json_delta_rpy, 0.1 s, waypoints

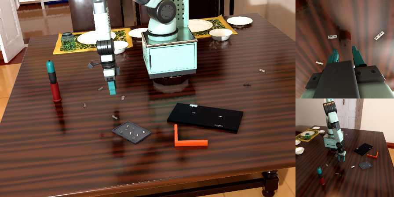R 202 -316 74, 0 5 -100, 99 -11 0, 46. Camera 1885 -324 947, -87 9 -49, 14 99 -6

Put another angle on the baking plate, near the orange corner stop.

{"arm": {"position": {"x": -87.8, "y": -53.3, "z": -3.0}, "rotation": {"roll": 0.0, "pitch": -0.1, "yaw": -16.8}}}
